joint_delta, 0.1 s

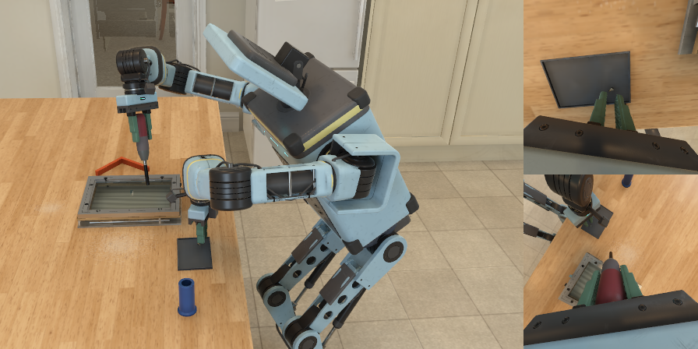R joints 126 42 -66 96 -72 99 -60, 512 -172 299, 0 34 -94, 87 47 17, 34. L joints 129 8 -112 110 -89 68 66, 387 -13 34, 0 0 -100, -55 -84 0, 16. Torso joints 350. Base. Camera 808 1388 1043, -35 -81 -48, -93 38 4

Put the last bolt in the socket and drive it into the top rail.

R501500501500501501500490 L499503501501499501453494
